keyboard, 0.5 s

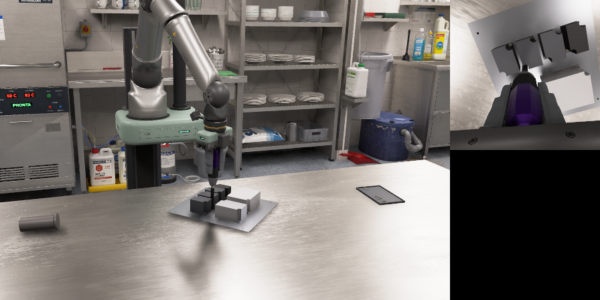R -27 449 1307, -3 100 4, 63 -1 77, 31. Base. Camera 595, 0 29 96, 100 -2 0

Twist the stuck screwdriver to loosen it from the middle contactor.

> x10
